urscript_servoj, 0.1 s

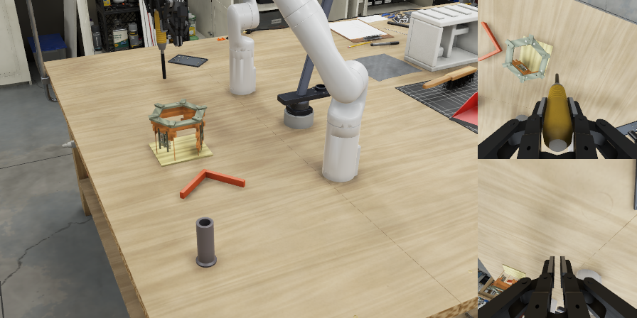R joints -90 29 -27 112 -6 63 -3, 228 -561 154, 12 44 -89, -93 -27 -26, 8. L joints 51 39 2 40 -1 102 -67, 426 -110 370, 0 0 -100, 29 -96 0, 30. Camera 864 1395 827, -36 -78 -51, -91 42 0
servoj([-1.5725, 0.5035, -0.4708, 1.9588, -0.1012, 1.0995, -0.0546]) # right
rq_move(231) # right
servoj([0.8827, 0.6735, 0.0271, 0.6904, -0.0222, 1.7729, -1.1640]) # left
rq_move(166) # left

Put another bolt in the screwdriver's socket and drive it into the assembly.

servoj([-1.5617, 0.5033, -0.3737, 1.9279, -0.0972, 1.0748, -0.2035]) # right
rq_move(228) # right
servoj([0.8826, 0.6746, 0.0270, 0.6859, -0.0221, 1.7769, -1.1629]) # left
rq_move(255) # left
